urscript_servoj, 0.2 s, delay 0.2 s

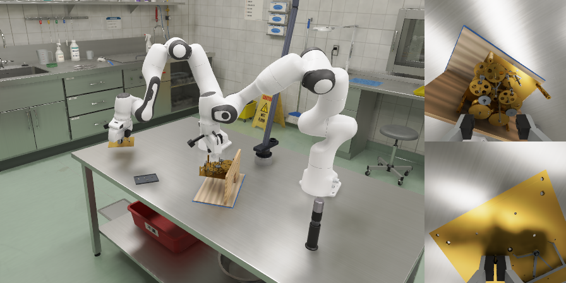R joints -35 22 1 135 -22 16 51, 504 -651 77, 5 -16 -99, -91 -42 2, 3. L joints -25 26 71 127 -29 52 -144, 432 -7 194, -8 3 -100, -48 -88 1, 50. Camera 1508 967 858, -68 -62 -39, -68 73 3
servoj([-0.6122, 0.3901, 0.0099, 2.3541, -0.3846, 0.2774, 0.8906]) # right
rq_move(245) # right
servoj([-0.4378, 0.4536, 1.2391, 2.2207, -0.4993, 0.9142, -2.5204]) # left
rq_move(96) # left

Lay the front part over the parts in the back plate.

servoj([-0.6628, 0.2573, 0.1179, 2.4592, -0.4123, 0.3214, 0.7584]) # right
rq_move(254) # right
servoj([-0.5043, 0.4042, 1.1675, 2.1367, -0.4315, 0.9614, -2.3883]) # left
